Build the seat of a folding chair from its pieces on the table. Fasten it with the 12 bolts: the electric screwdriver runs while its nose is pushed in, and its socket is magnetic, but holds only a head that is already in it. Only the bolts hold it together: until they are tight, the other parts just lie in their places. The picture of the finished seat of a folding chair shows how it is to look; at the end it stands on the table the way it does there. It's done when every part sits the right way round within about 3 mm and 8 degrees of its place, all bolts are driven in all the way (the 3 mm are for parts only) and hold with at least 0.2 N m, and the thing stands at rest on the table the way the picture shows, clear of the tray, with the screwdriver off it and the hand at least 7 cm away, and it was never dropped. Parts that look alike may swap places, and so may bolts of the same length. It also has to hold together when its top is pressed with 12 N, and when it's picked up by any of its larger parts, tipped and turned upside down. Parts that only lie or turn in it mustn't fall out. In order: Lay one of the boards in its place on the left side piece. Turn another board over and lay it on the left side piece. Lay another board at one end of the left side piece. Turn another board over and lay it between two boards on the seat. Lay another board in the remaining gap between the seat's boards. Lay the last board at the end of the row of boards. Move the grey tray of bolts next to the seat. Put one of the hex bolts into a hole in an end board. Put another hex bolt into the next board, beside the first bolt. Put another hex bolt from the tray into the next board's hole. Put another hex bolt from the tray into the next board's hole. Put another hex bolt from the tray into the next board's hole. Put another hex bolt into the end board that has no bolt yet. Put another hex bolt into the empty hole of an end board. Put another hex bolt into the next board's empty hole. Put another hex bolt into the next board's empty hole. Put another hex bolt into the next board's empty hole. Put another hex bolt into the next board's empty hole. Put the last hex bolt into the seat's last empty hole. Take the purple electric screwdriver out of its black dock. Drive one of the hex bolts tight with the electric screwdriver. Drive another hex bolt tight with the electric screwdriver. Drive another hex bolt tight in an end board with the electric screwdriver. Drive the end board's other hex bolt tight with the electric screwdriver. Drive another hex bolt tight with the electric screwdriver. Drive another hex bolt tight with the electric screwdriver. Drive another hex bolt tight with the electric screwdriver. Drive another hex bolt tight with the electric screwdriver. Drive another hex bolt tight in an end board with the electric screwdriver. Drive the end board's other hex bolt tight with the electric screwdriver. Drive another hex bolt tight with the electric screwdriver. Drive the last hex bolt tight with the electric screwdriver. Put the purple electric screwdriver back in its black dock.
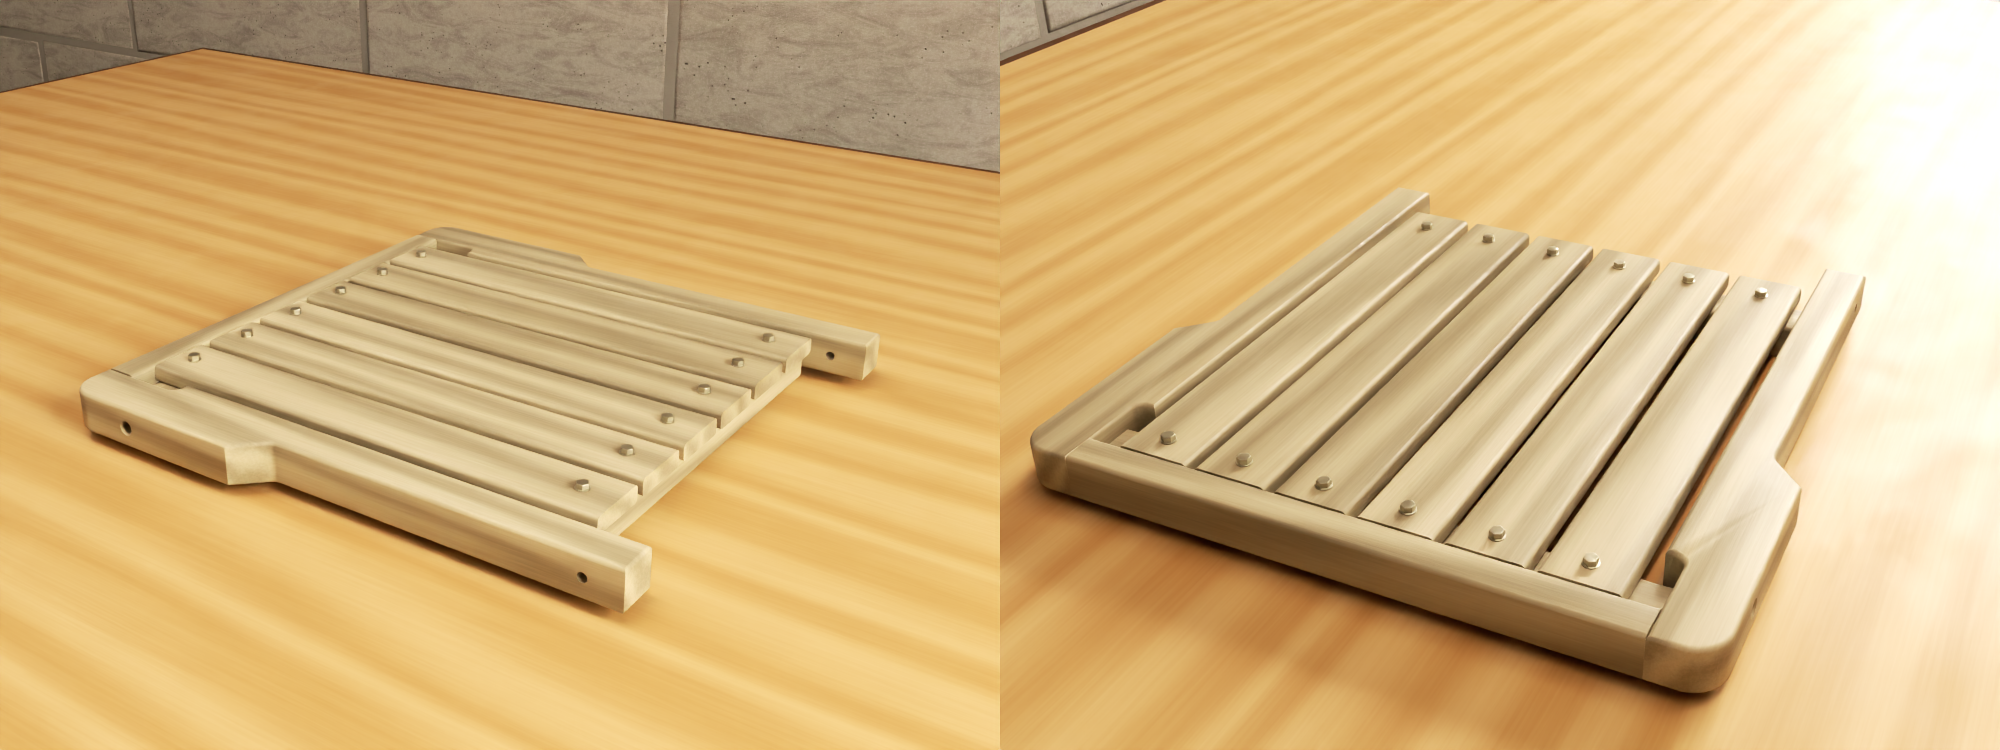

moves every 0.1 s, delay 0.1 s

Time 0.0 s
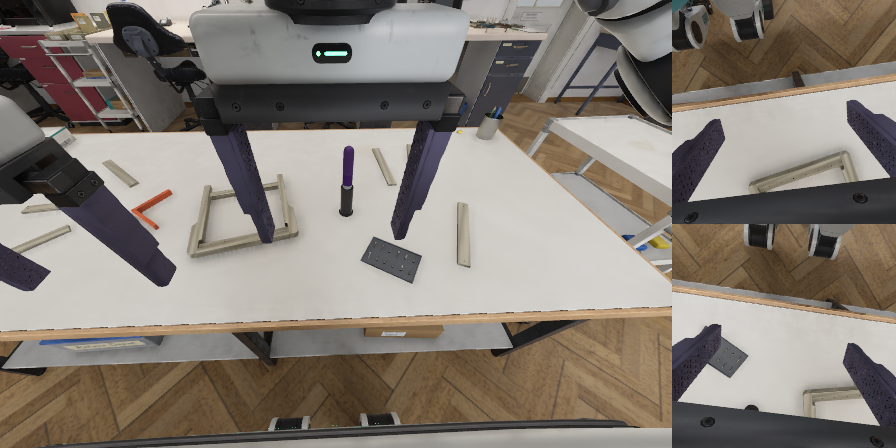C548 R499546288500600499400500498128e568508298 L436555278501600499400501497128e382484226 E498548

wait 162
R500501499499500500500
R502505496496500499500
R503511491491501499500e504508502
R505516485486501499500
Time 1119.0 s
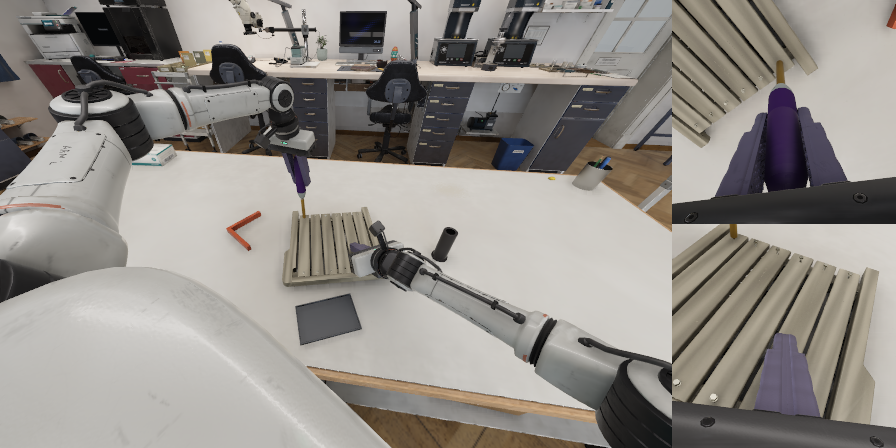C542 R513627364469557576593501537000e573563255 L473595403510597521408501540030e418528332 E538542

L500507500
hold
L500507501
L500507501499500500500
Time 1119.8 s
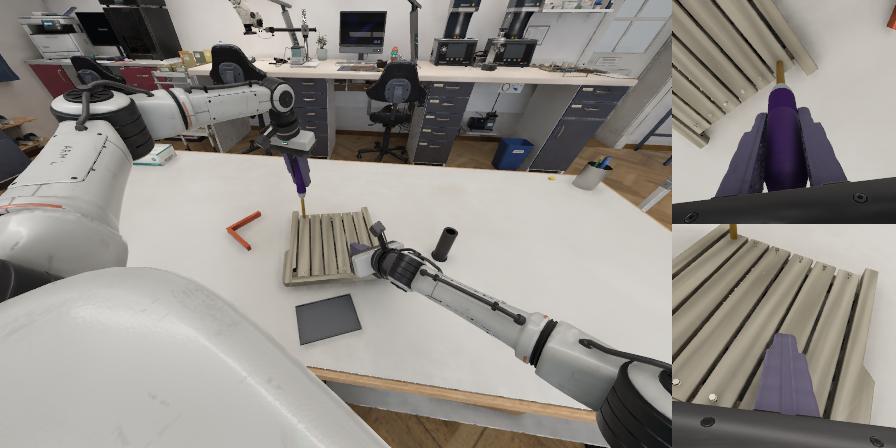C542 R513627364469556576593501537000e573564255 L473595403510597521408501540030e418528332 E538542

L499507501
hold
hold
L500507500
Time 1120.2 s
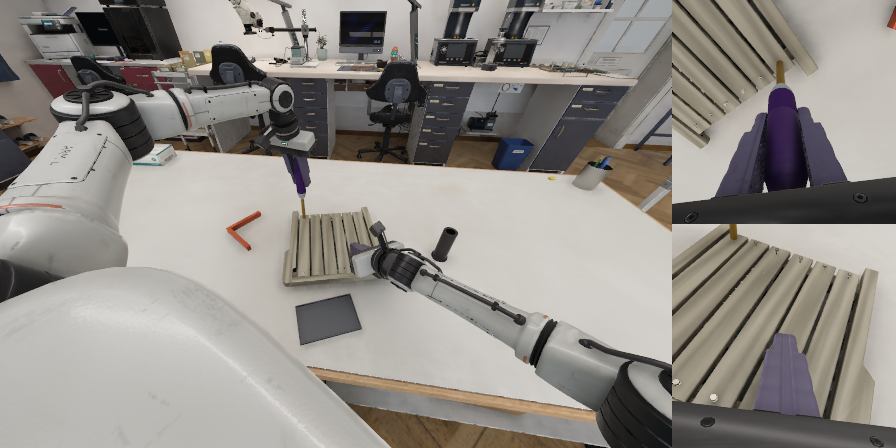C542 R514627364469556576593501537000e573564255 L473595404510597521408501540030e418529332 E538542

hold
hold
hold
hold
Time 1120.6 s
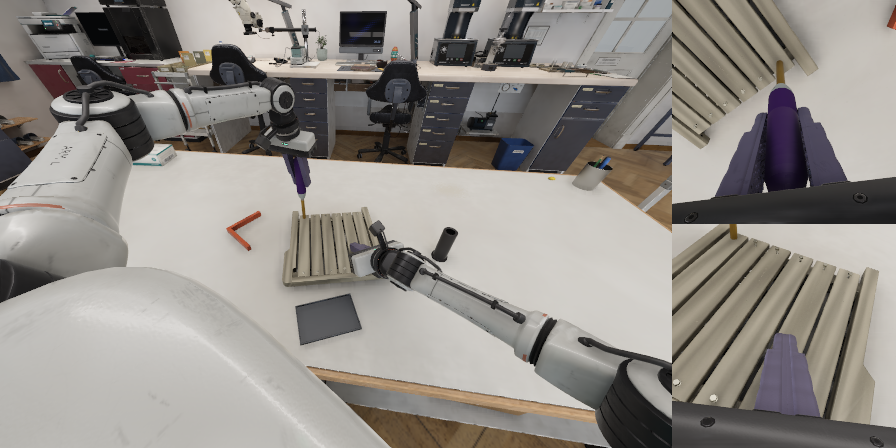C542 R513627364469557576593501537000e573563255 L473595403510597521408501540030e418529332 E538542

hold
hold
hold
hold
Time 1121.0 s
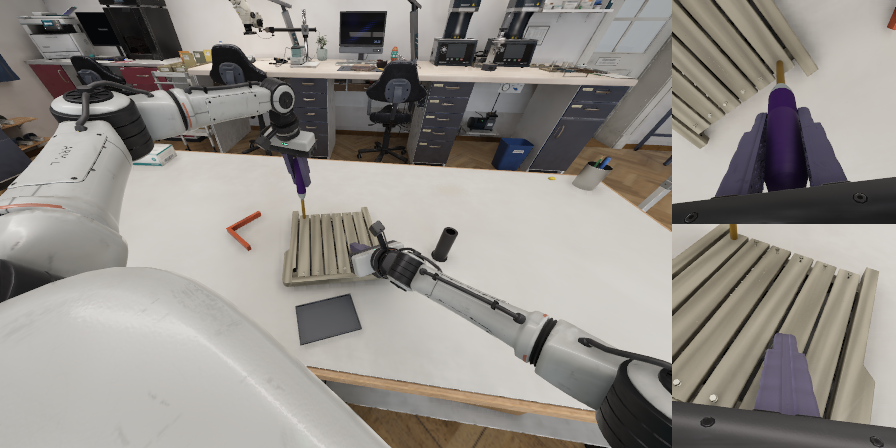C542 R513627364469557576593501537000e573563255 L473596403510597521408501540030e418529332 E538542

hold
hold
hold
L500505501
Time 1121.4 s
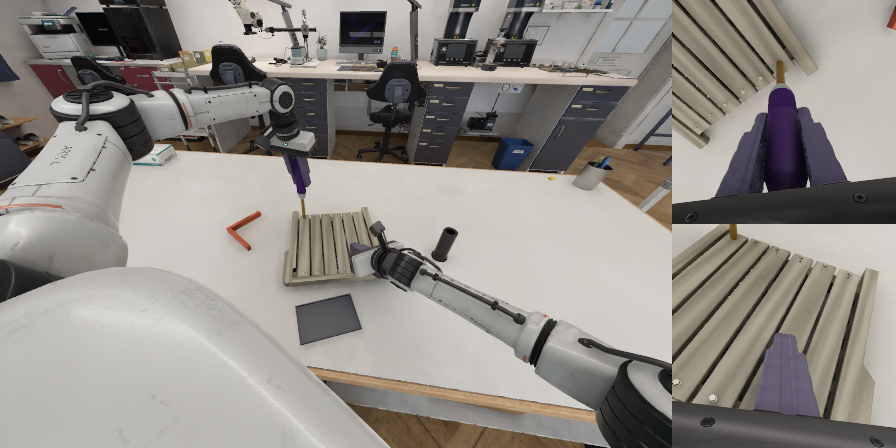C542 R513627364469557576593501537000e573564255 L473596403510597521408501540030e418529332 E538542

L500501501
L499497501
L500496500
L500494500
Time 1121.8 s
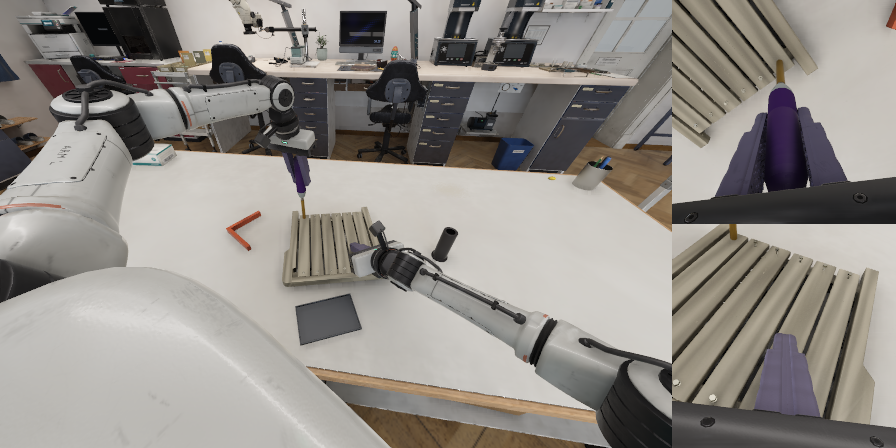C542 R513627364469557576593501537000e573563254 L473595403510597521408501540030e418528332 E538542

R502508498 L500491500
L501491501
L503489501
L507487502
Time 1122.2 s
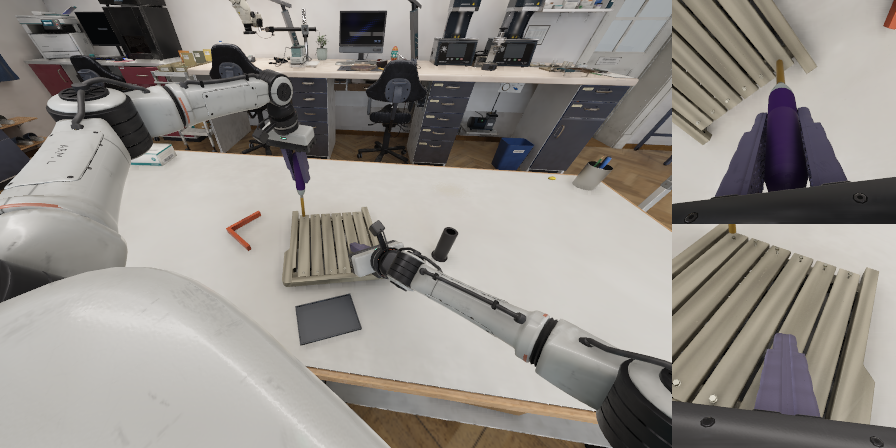C542 R513627364469557576593501537000e573563254 L473592403510597521408501540030e418528331 E538542

L513490504
L518494506e517492505
L517497506
L513498505
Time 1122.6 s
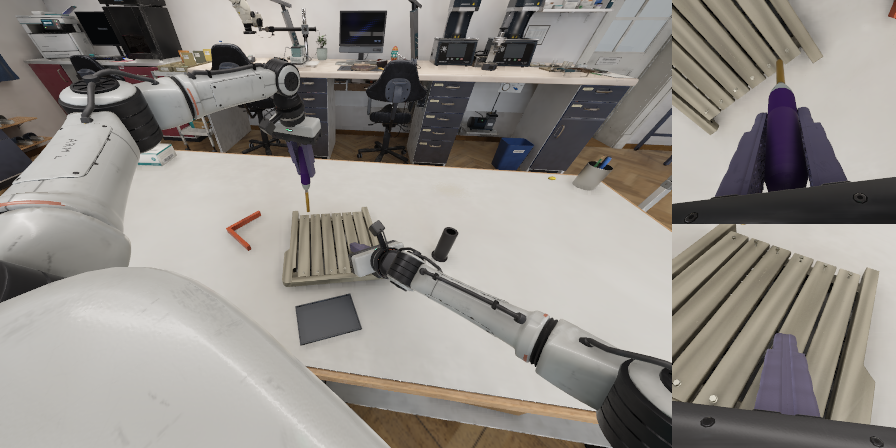C542 R513627364469557576593501537000e573563254 L478587404510597520408501540030e423525333 E538542

L509500503
L506500502
L504500501
L502500501
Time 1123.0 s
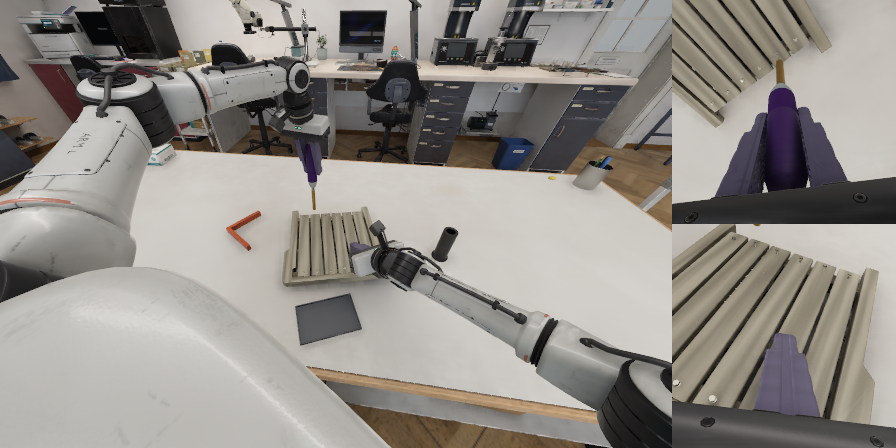C542 R513627364469557576593501537000e573563254 L482587406510597521408501540030e428524334 E538542

L501500501
hold
hold
hold
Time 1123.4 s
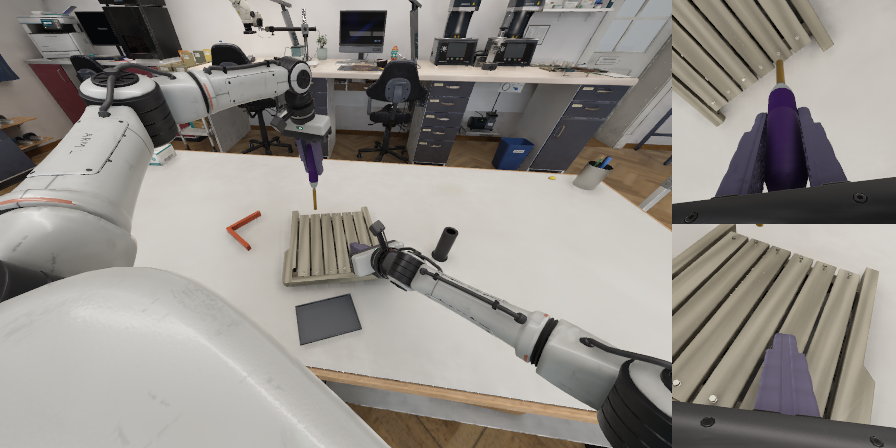C542 R513627364469557576593501537000e573563254 L483587406510597521408501540030e428524335 E538542

hold
hold
hold
hold
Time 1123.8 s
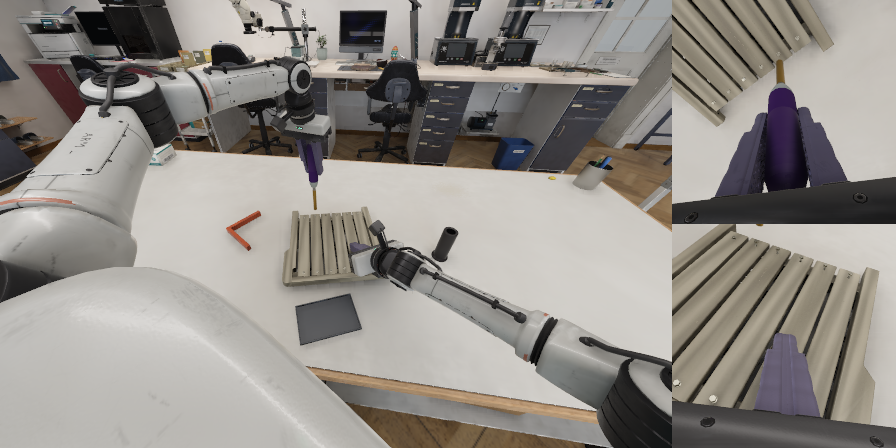C542 R513627364469557576593501537000e573563254 L483587406510597521408501540030e428524335 E538542

hold
hold
hold
hold
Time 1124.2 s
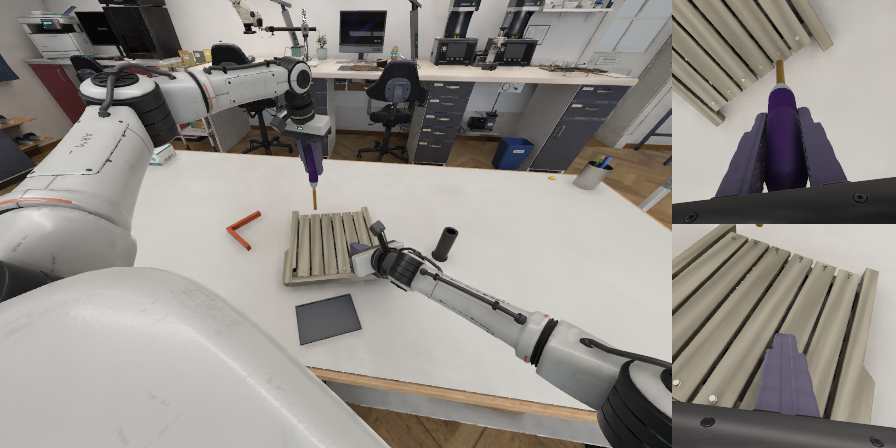C542 R513627364469556576593501537000e573563254 L483587406510597521408501540030e428524334 E538542

hold
hold
hold
hold
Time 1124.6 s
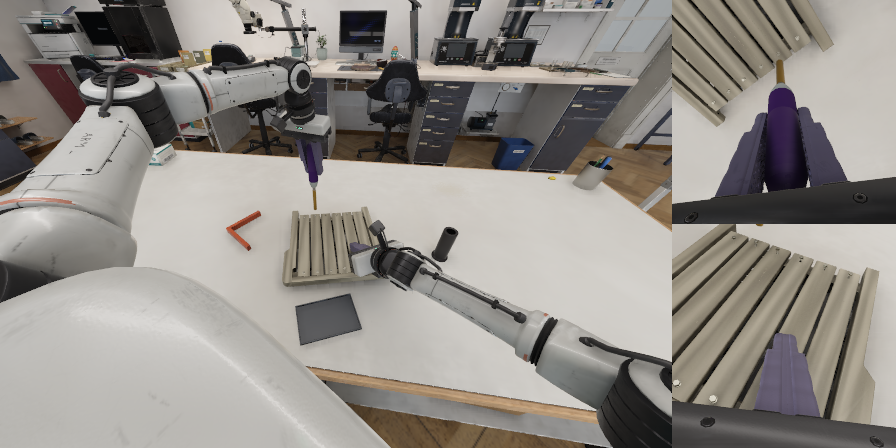C542 R513627364469557576593501537000e573563254 L483587406510597521408501540030e428524334 E538542

hold
hold
hold
hold
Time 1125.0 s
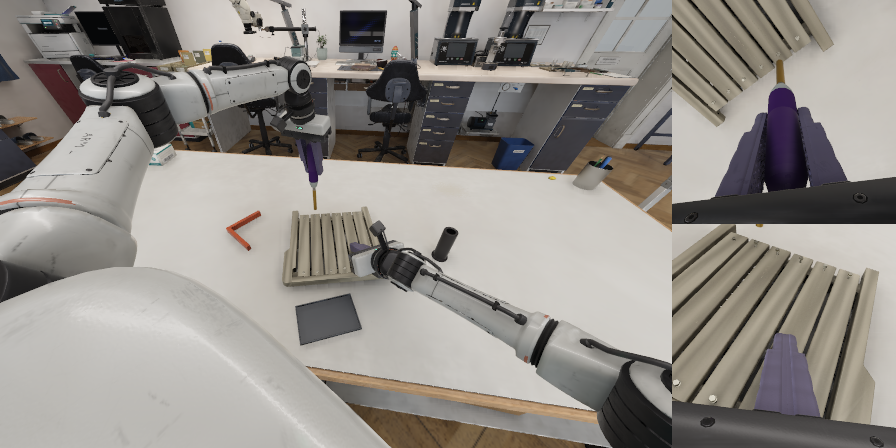C542 R513627364469557576593501537000e573563254 L483587406510597521408501540030e428524335 E538542

R502507499
hold
R502508499
hold
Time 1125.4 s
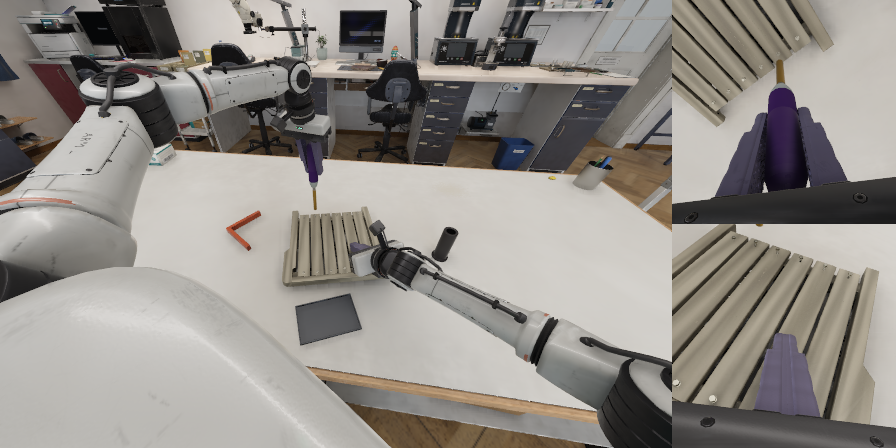C542 R513627364469557576593501537000e573563254 L483587406510597521408501540030e428524334 E538542

R502507498
hold
R502508499
R502507499
hold
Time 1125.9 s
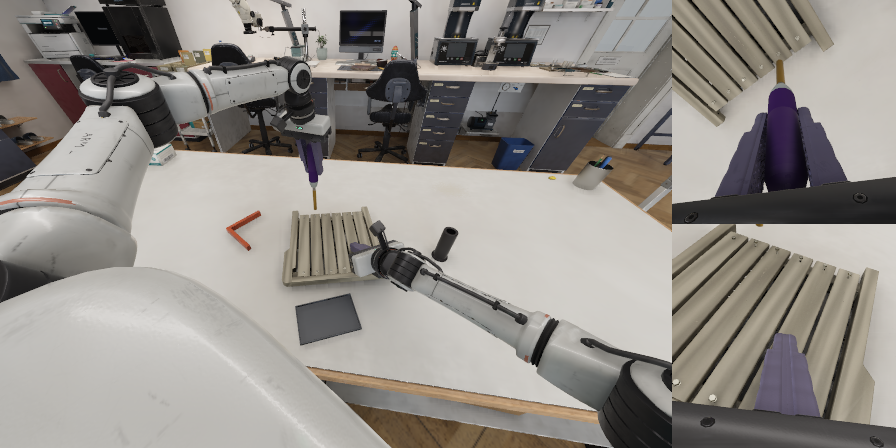C542 R513627364469557576593501537000e573563254 L483587406510597521408501540030e428524335 E538542

hold
hold
hold
hold
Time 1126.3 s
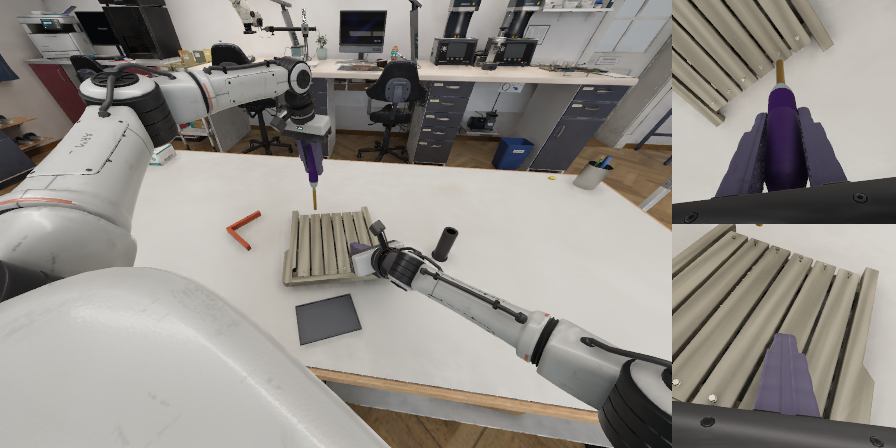C542 R514627363469557576593501537000e573563254 L483587406510597521408501540030e428524334 E538542

hold
hold
hold
hold
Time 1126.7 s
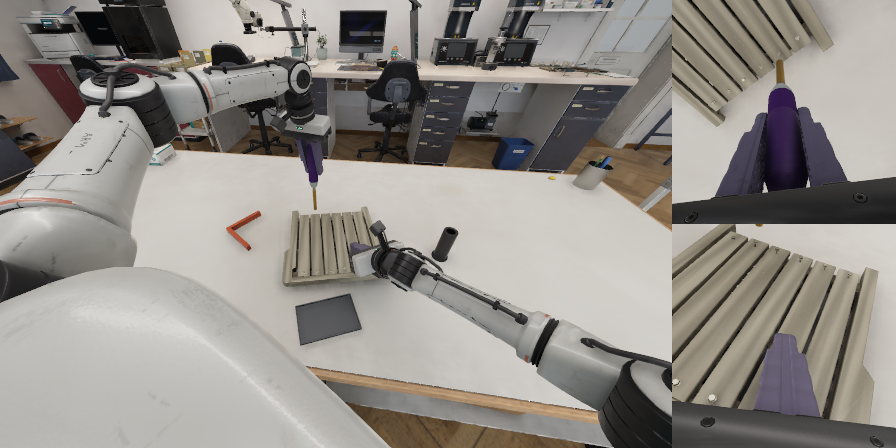C542 R514627363469557576593501537000e573563254 L483587406510597521408501540030e428524334 E538542

hold
hold
hold
hold
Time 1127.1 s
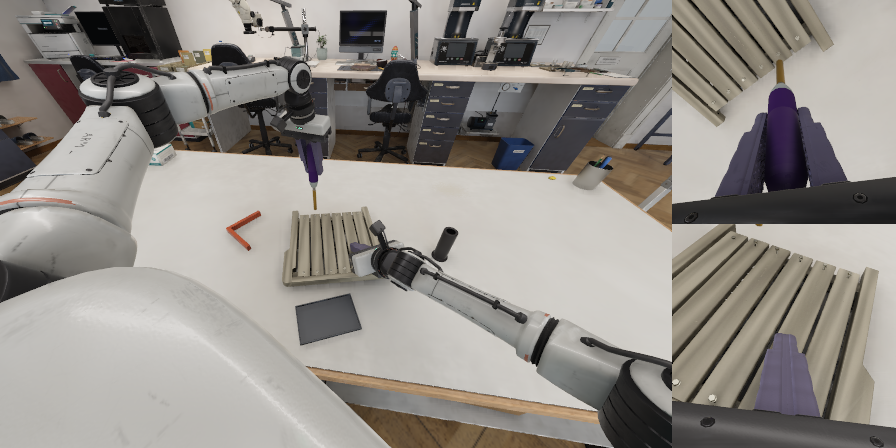C542 R514627364469557576593501537000e573563254 L483587406510597521408501540030e428524335 E538542

hold
hold
hold
hold
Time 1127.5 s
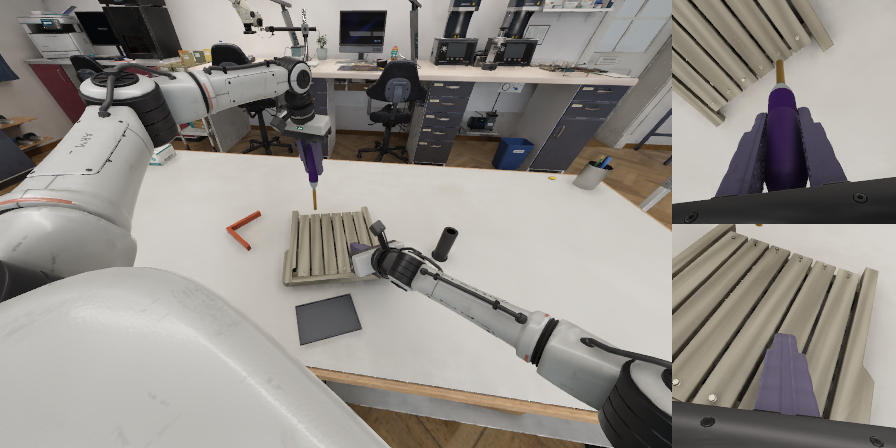C542 R514627364469557576593501537000e573563254 L483587406510597521408501540030e428524334 E538542

hold
hold
R502508499
hold
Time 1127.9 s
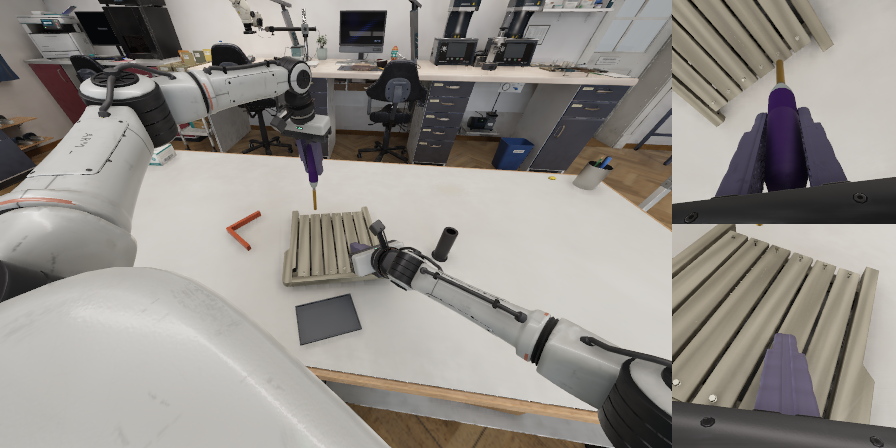C542 R514627363469557576593501537000e573563254 L483587406510597521408501540030e428524334 E538542

hold
hold
hold
hold
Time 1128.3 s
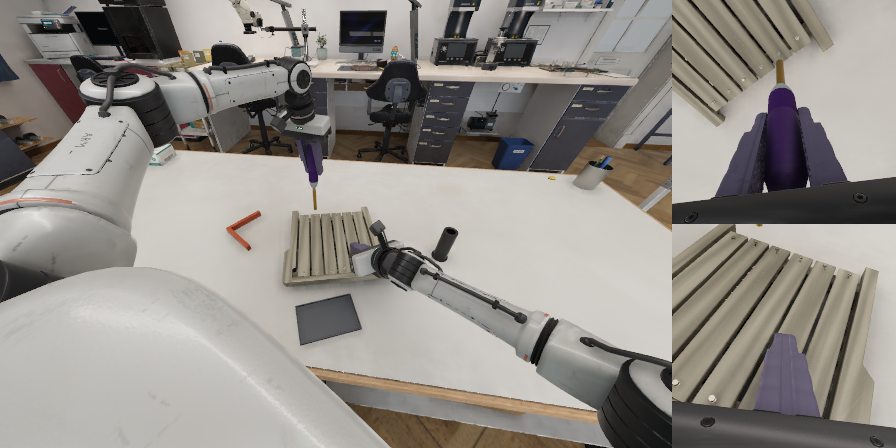C542 R514627364469557576593501537000e573563254 L483587406510597521408501540030e428524335 E538542

R502507499
hold
hold
hold
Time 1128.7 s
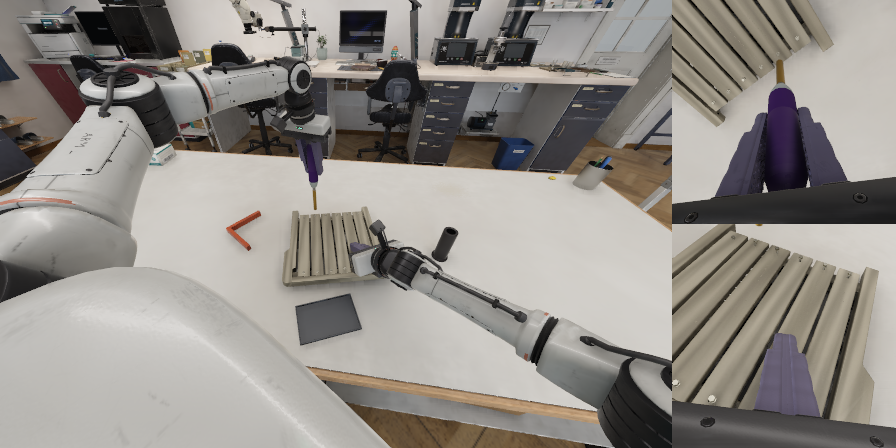C542 R514627364469557576593501537000e573563254 L483587406510597521408501540030e428524334 E538542

hold
hold
R501507498
hold
hold
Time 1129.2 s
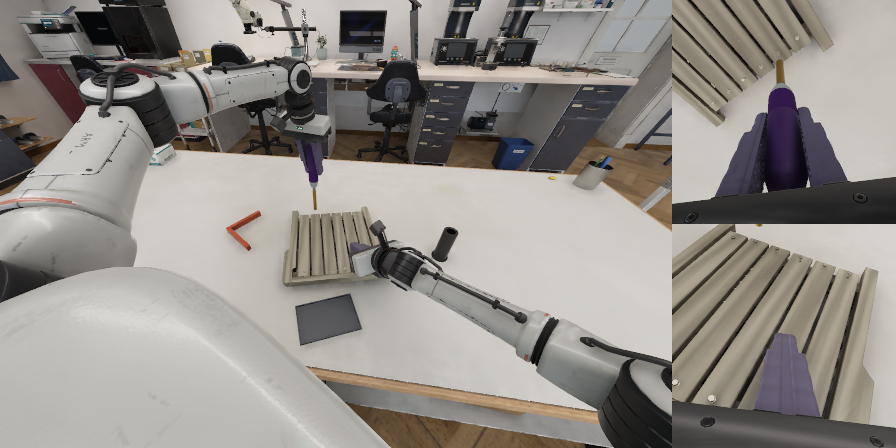C542 R514627364469557576593501537000e573563254 L483587406510597521408501540030e428524334 E538542

hold
hold
hold
hold
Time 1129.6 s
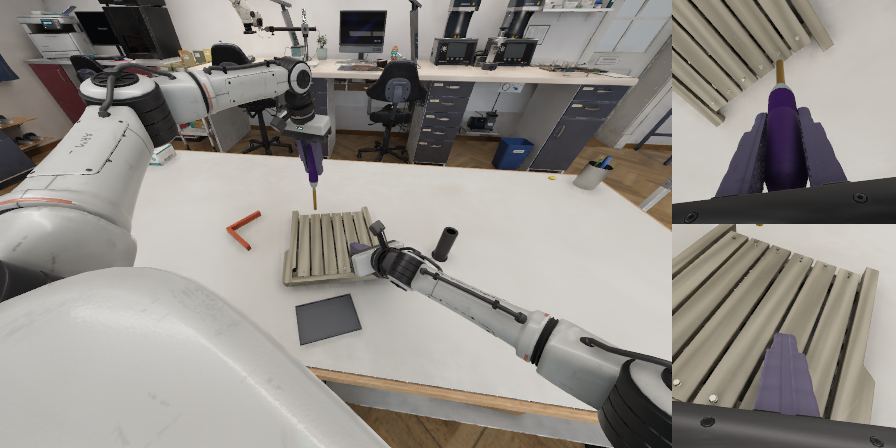C542 R513627363469557576593501537000e573563254 L483587406510597521408501540030e428524335 E538542

L500503499
L499508496
L498510496
L499508497
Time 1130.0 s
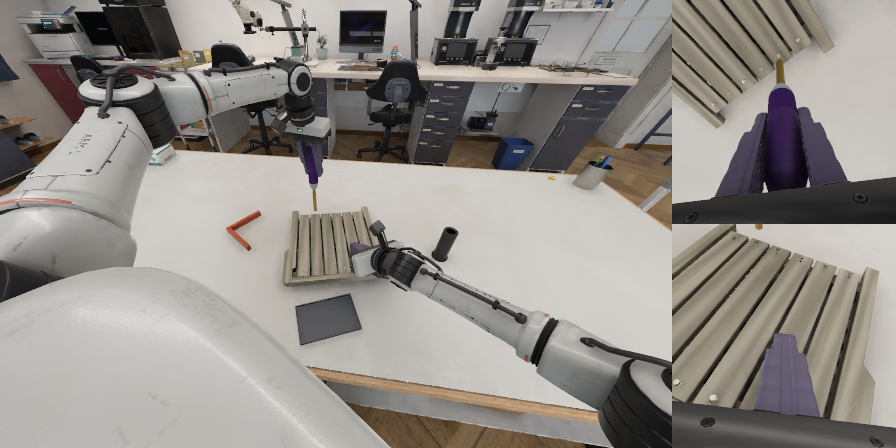C542 R513627363469557576593501537000e573563254 L483589405510597521408501540030e427525334 E538542

L500506499
L500504500
L500503500
L500503500
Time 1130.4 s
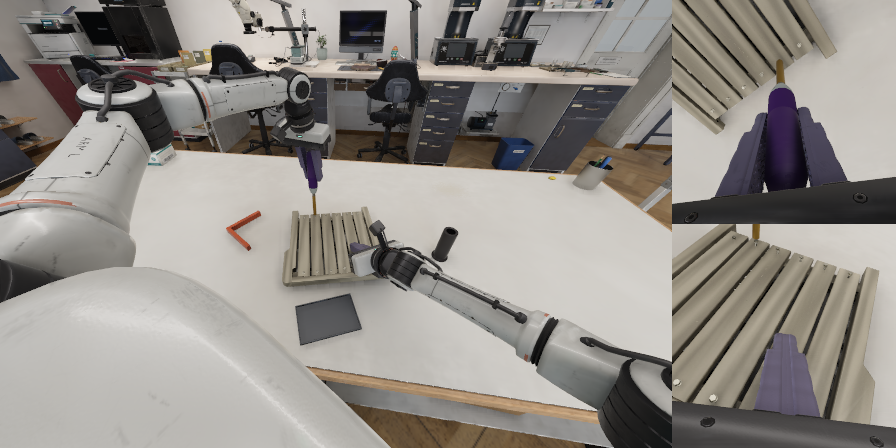C542 R513627363469557576593501537000e573563254 L483591404510597521408501540030e426526334 E538542

L500503501
L500502501
L500503501
L500504501
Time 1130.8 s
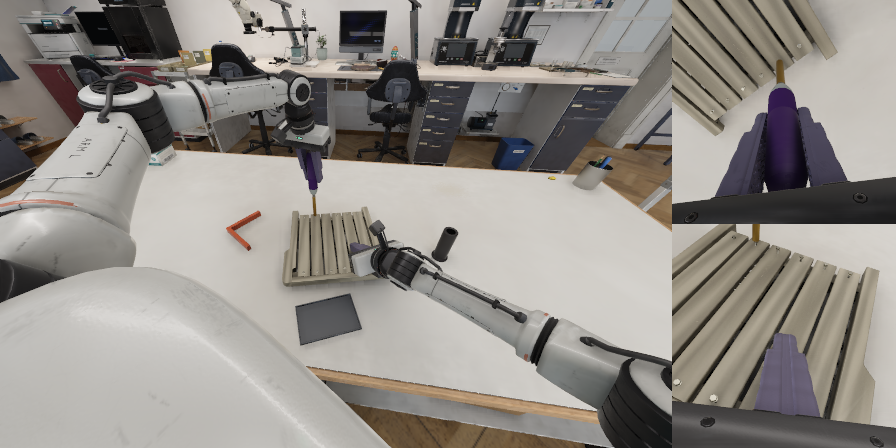C542 R513627363469557576593501537000e573563255 L483592404510597521408501540030e426526334 E538542

R502508500 L500506500
L500507500
L500507501
R502508499 L500508501
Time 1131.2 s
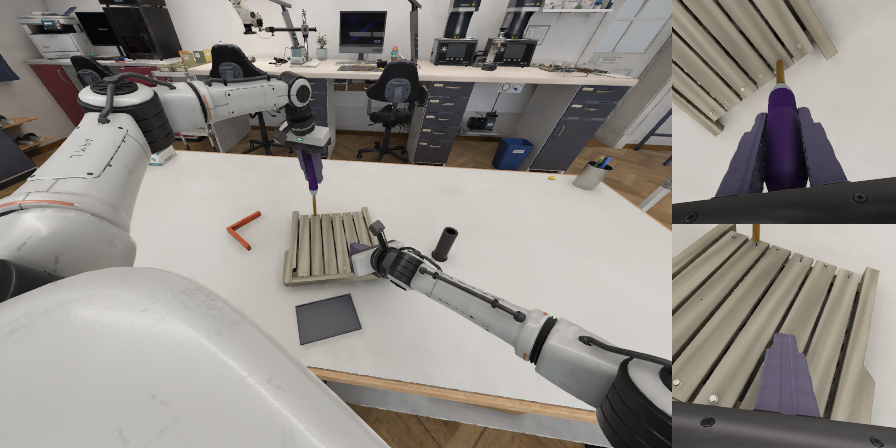C542 R513627364469557576593501537000e573563255 L483593404510597521408501540030e426527335 E538542

L499508500
L500507500
hold
hold
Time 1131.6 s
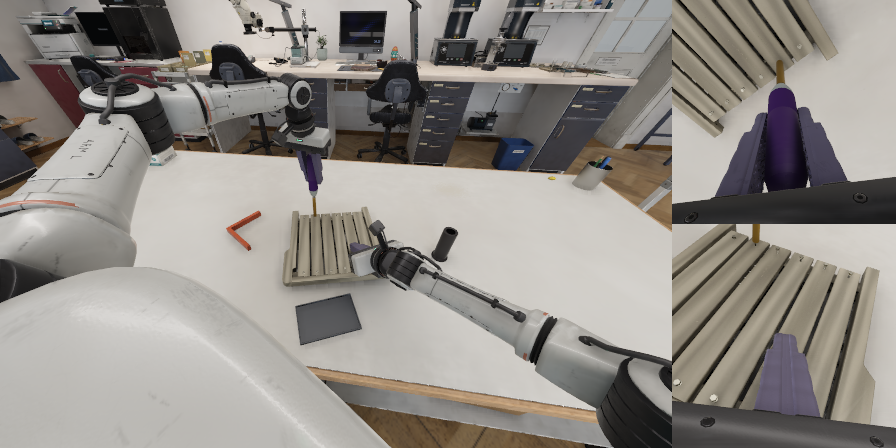C542 R513627364469557576593501537000e573563255 L483594405510597521408501540030e426527335 E538542

hold
L500507501
hold
hold
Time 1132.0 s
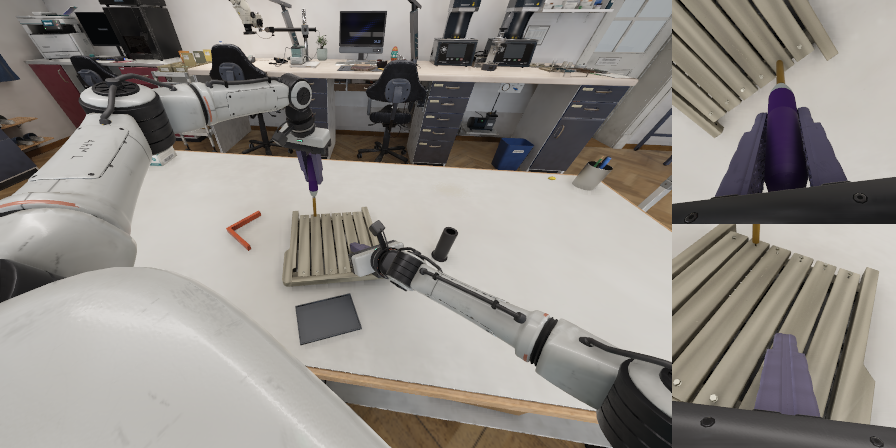C542 R513627364469557576593501537000e573563255 L483594405510597521408501540030e426527335 E538542

hold
L500507500
hold
hold
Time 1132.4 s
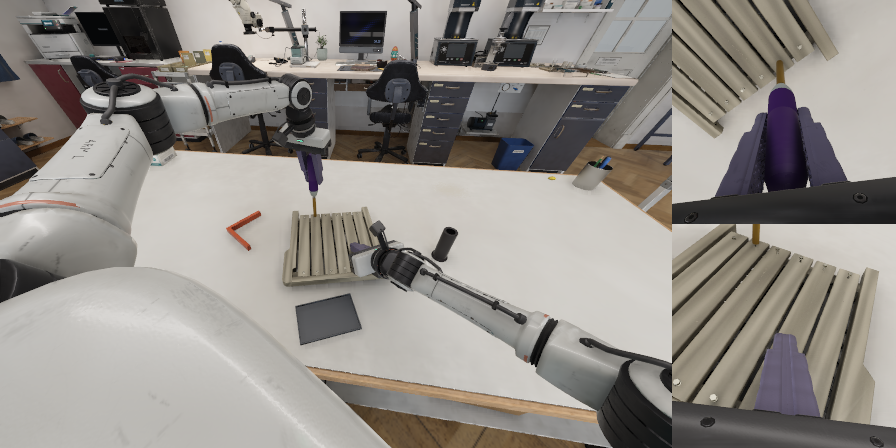C542 R514627364469557576593501537000e573563255 L483594405510597521408501540030e426527335 E538542

hold
hold
hold
hold
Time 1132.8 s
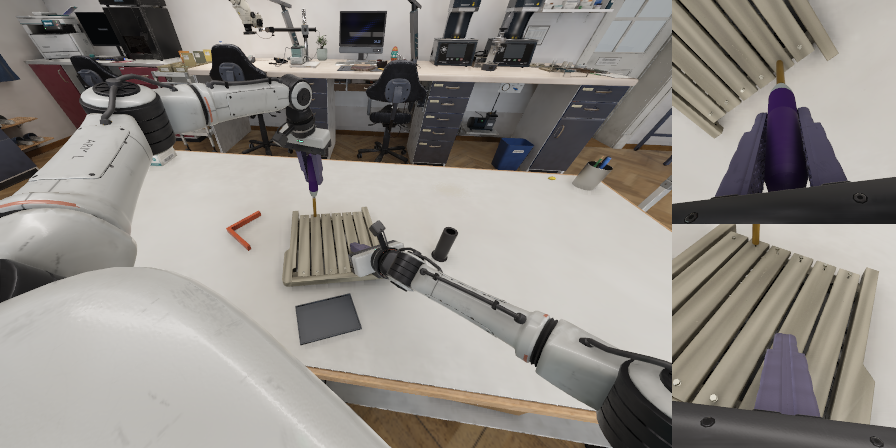C542 R513627364469557576593501537000e573563255 L483594405510597521408500540030e426527335 E538542

L500507501
hold
hold
hold
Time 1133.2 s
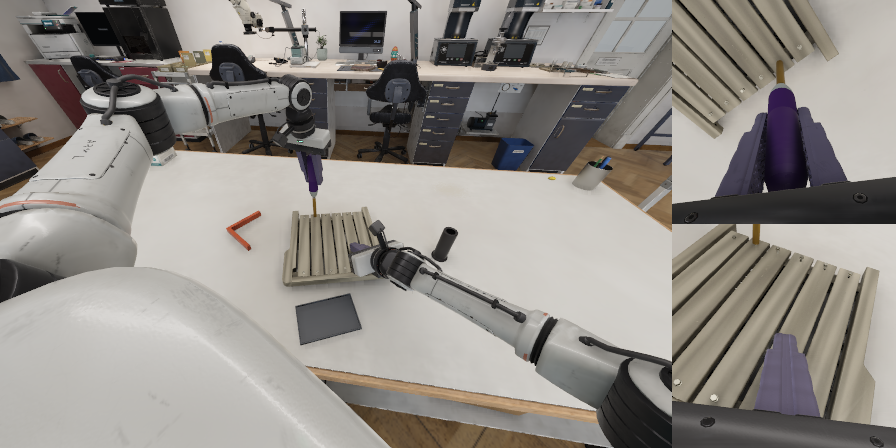C542 R513627364469557576593501537000e573563255 L483594405510597521408501540030e426527335 E538542

L500507500
hold
hold
L500507501
